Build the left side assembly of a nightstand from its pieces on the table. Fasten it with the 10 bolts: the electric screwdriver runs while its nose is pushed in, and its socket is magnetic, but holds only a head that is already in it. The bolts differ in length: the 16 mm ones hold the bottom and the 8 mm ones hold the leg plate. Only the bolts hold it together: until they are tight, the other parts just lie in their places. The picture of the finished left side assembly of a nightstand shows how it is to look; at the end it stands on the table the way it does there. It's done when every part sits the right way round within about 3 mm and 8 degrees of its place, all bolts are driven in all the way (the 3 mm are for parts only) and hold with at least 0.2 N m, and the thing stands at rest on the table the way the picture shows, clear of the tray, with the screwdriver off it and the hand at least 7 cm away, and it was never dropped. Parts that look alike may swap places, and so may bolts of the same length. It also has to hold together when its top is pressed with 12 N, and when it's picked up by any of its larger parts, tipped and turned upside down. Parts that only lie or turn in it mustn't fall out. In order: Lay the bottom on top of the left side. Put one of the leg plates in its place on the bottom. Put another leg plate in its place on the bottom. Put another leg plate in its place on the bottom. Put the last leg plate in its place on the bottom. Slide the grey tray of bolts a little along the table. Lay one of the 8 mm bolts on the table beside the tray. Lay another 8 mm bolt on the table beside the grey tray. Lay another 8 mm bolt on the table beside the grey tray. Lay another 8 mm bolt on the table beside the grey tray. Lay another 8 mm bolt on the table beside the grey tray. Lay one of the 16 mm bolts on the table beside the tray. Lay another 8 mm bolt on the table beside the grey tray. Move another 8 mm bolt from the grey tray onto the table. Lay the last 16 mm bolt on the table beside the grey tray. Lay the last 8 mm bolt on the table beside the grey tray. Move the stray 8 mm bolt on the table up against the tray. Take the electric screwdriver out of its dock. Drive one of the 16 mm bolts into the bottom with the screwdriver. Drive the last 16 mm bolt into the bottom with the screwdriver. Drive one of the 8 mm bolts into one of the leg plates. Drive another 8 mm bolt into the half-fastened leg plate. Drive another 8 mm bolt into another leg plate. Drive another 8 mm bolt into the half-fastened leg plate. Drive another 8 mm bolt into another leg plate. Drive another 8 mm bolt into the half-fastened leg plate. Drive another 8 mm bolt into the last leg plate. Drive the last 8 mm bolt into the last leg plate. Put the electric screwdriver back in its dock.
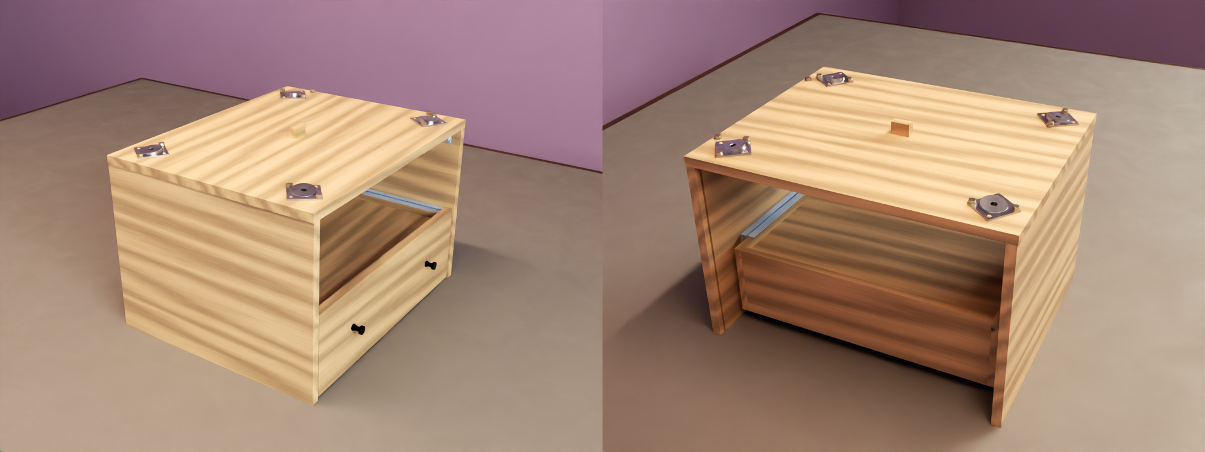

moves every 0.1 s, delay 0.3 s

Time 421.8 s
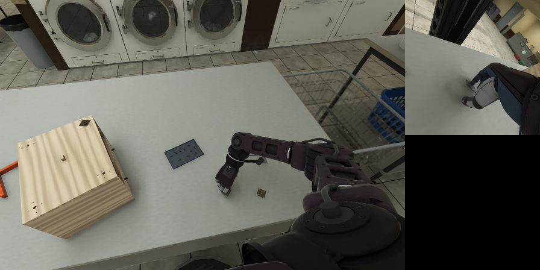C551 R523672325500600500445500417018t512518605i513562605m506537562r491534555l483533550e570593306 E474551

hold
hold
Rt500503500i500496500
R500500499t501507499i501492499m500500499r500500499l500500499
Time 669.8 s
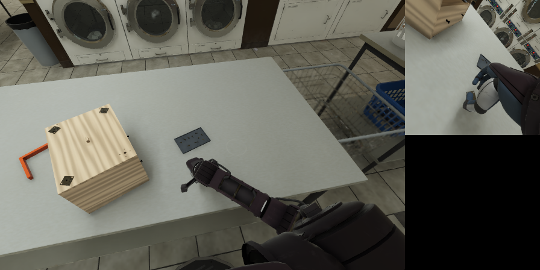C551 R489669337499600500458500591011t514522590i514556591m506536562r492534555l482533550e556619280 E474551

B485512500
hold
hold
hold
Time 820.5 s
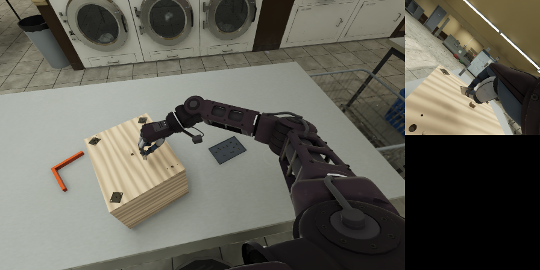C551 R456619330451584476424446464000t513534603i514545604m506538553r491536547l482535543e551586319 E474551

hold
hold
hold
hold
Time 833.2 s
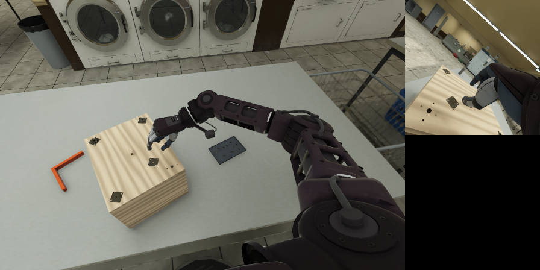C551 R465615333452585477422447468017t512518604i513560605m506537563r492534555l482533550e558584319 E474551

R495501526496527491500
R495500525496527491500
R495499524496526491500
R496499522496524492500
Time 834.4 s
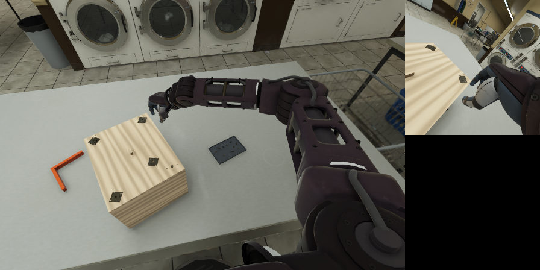C551 R460615366478598502430483569017t513518604i513560605m506537563r492534555l482533550e550566328 E474551

R496501527496528490500
R496501524496525491500e456492500
R497501513497516495500
R499499503499506498500
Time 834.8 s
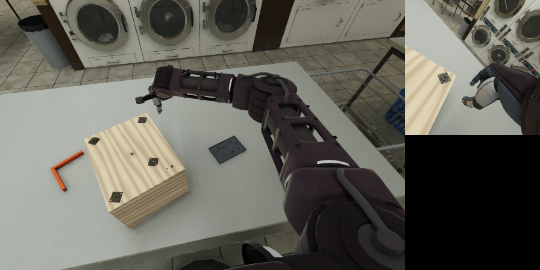C551 R458615379493600502460495592017t513518604i513560605m506537563r492534555l482533550e536566329 E474551

hold
hold
hold
hold
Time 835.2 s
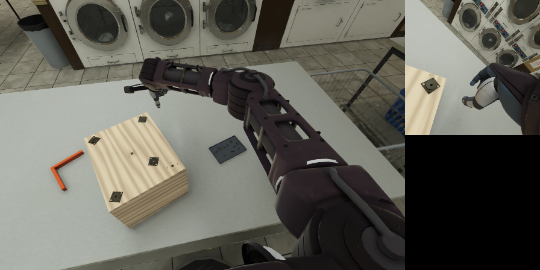C551 R458615384499600500478500598017t513518604i513560605m506537563r492534555l482533550e524563329 E474551

R499500498 B499501499
B495506496
B489515491
B482525485
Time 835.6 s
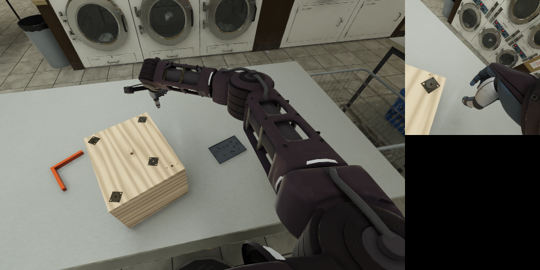C551 R458615384499600500478500598017t513518604i513560605m506537563r492534555l482533550e524563329 E474551

B476534480
B471541476
B468546472
B465551469
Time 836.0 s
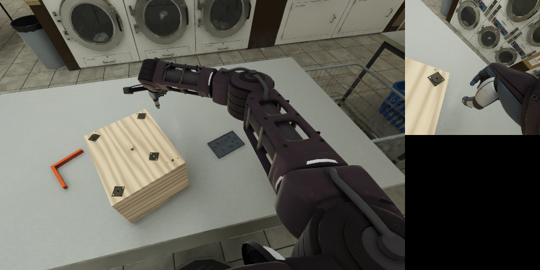C552 R457615383499600499478500598017t513518604i513560605m506537563r492534555l482533550e523563330 E474551

B463553468
B463552469
B465550470
B468547471
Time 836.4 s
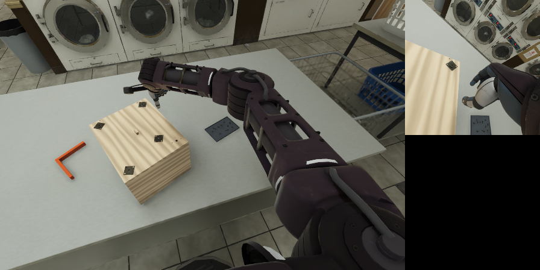C551 R457615384499600500478500598017t513518604i513560605m506537563r492534555l482533550e524563332 E474551

B472541475
B476533480
B481525485
B488517490
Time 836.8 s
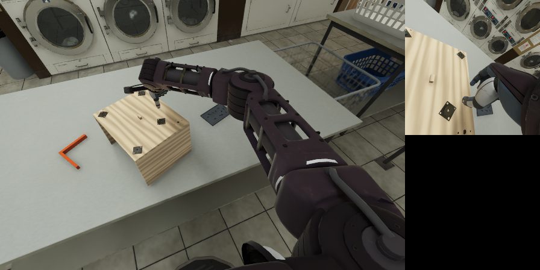C551 R458615384499600500478500598017t513518604i513560605m506537563r492534555l482533550e524563333 E474551

B495507495
hold
hold
hold
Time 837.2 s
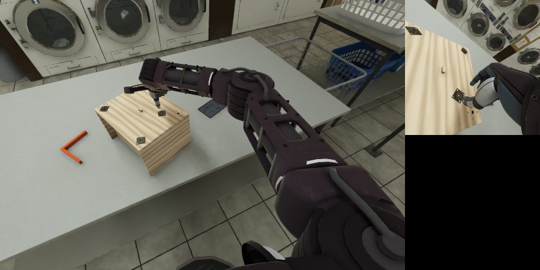C551 R458615384499600500478500598017t513518604i513560605m506537563r492534555l482533550e524563331 E474551

hold
hold
hold
hold
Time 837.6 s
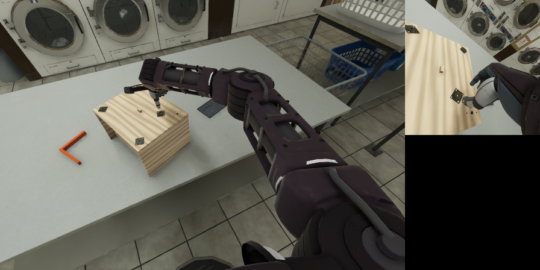C551 R457615384499600499478500598017t513518604i513560605m506537563r492534555l482533550e523563329 E474551

hold
hold
hold
hold
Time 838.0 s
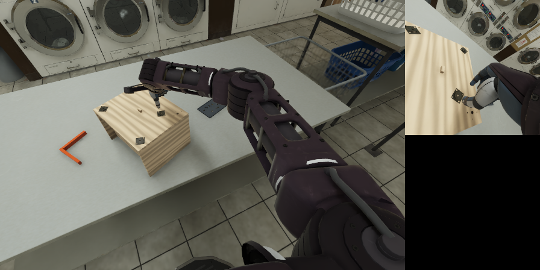C551 R458615384499600500478500598017t513518604i513560605m506537563r492534555l482533550e524563329 E474551

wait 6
Rt500499500i500501500
Rt500494501i500508501
Rt500484502i500518501
Rt500477500i500522499
Rt500478497i500520497
Rt500486497
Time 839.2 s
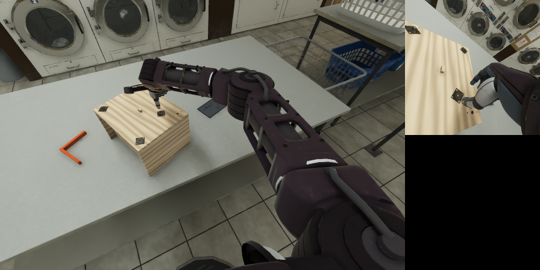C551 R458615384499600500478500598024t512515605i513566606m506537563r492534555l482533550e524563329 E474551

hold
hold
hold
hold
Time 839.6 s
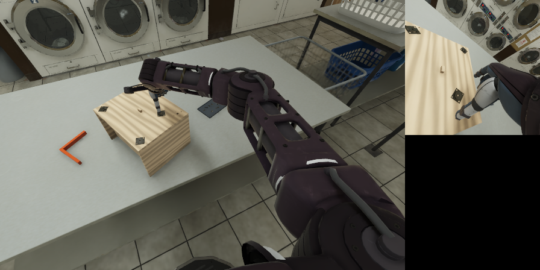C551 R458615384499600500478500598060t512490603i513589604m506537563r492534555l482533550e524563329 E474551

R500501499t500506501i500494501
R503513500t501511499i500487496
R506527502t500514493i500484489
R506530502t500513488i500487487
R503523501501500500500t500511489i501490492
R501512500t501511493i501490497
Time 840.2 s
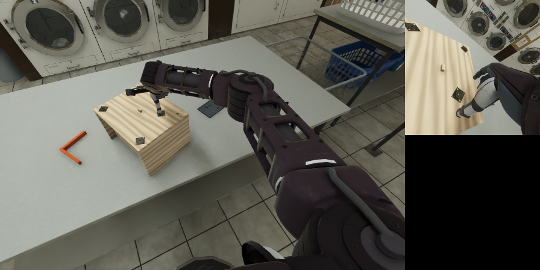C551 R458619384499600500478500598047t513498603i513578603m506537563r492534555l482533550e524564329 E474551

Rt501510497i501489499
Ri501495500
R500499498i500496500
Rt500501500i500498500
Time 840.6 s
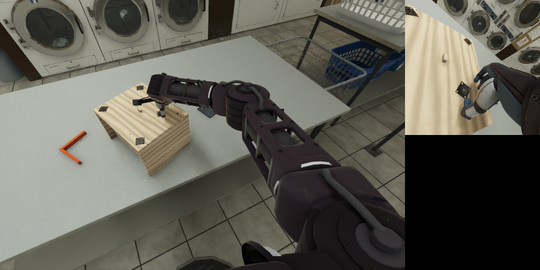C551 R460628385499600500478500598024t513513591i513563592m506537563r492534555l482533550e523569328 E474551

hold
Rt500503500
Rt500501499i500498499
Rt500506498i501493498m500500498r500500498l500501499
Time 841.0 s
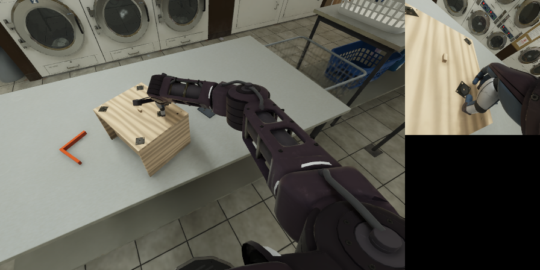C551 R460628385499600500478500598016t514518591i514557592m506537563r492534555l482533550e523570328 E474551

Rt501510496i502489495m500500497l500500498
Rt501511497r500500497l501500498
Rt500498502i499506503m500500501r500500502l500500501
Ri498510504r500500502
hold
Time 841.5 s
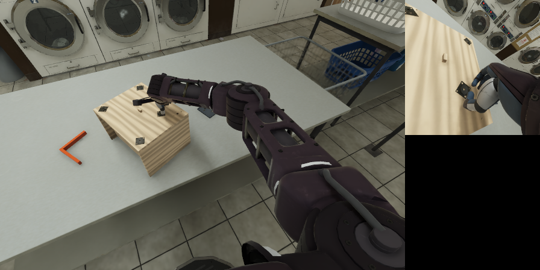C551 R460627385499600500478500598003t514526588i516548588m506537560r492534554l482533549e523570328 E474551

Rm500500501
hold
hold
hold
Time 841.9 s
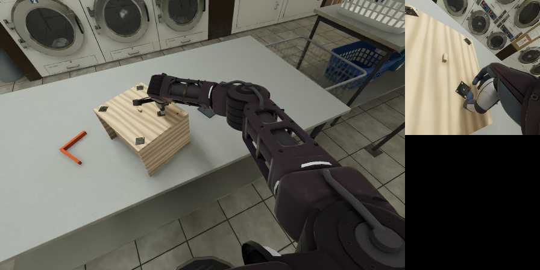C551 R460627385499600500478500598011t514523591i514557591m506537562r492534555l482533550e523570328 E474551

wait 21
R498501499
R496503498
R495504498
R496503498500500499500
R496503498
R497504498
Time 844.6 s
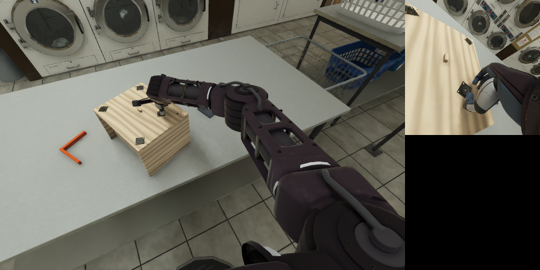C551 R459628385499600500478500598012t514522591i514557591m506537562r492534555l482533550e523570328 E474551

R498505498
R499504498
R500502498
R500502498
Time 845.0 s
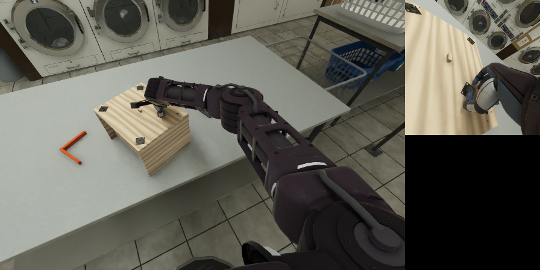C551 R458630385500600500478500598012t514522591i514557591m506537562r492534555l482533550e520571327 E474551

R499502499
R499501499
R499501498
R500501498
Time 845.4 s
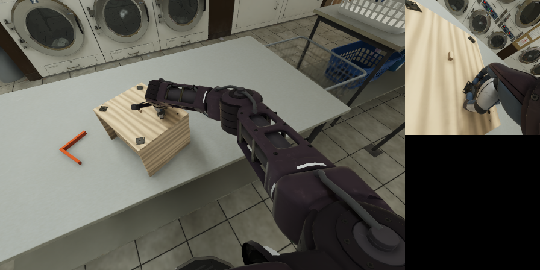C551 R458632385500600500478500598012t514522591i514557591m506537562r492534555l482533550e520572327 E474551

R501502498
R500503499t500499500
R499499499i500500501
R500499499
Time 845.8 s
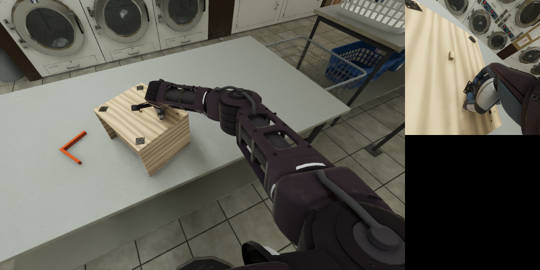C551 R458632385500600500478500598011t514523590i514557591m506537562r492534555l482533550e520572327 E474551

hold
Ri500500501
hold
hold
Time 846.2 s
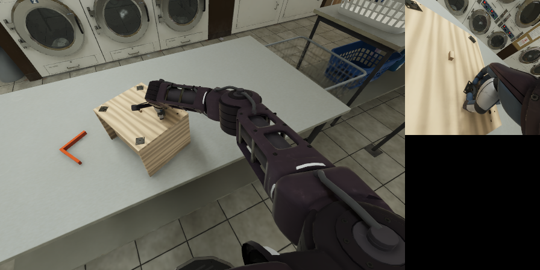C551 R458632385500600500478500598012t514522590i514556591m506537562r492534555l482533550e520572327 E474551

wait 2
Ri499501501
R500502498t501503500i500499501
Rt500503499i500498499
Rt501506498i501494498m500500498r500500498l500500499
R499502499m500500497l501500498
R499502499t500503499i500497499r500500497
Rt500504499m500500497l500500498
Rt500505499i500496499r500500498l500500498
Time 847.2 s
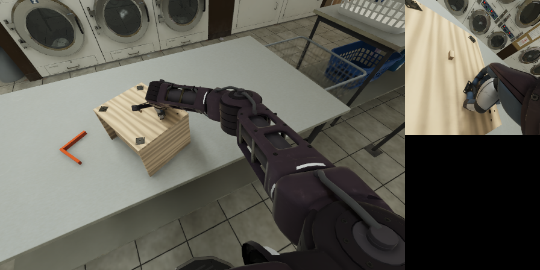C551 R458632385500600500478500598009t515524590i515554590m506537562r492534555l482533550e520572327 E474551

R499503499t501506499i501495499m500500497r500501498
Rt501506498i501494498l500501498
Rt501507498i501493498m500500498r500501498
Rt500508497
Rt501509497i502492497m500500498r500501498l500501499
Ri502491497l500501498
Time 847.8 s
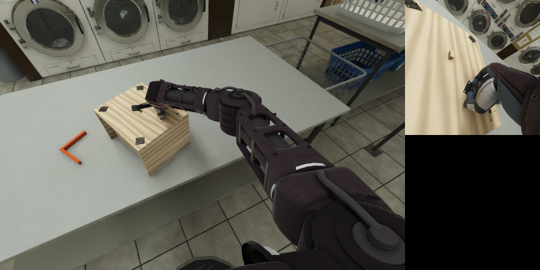C551 R458632385500600500478500598009t515524590i515554590m506537556r492535551l482534546e519572327 E474551

R499502499t501510497m500501498r500501498
hold
R499503499t501510496
hold
hold
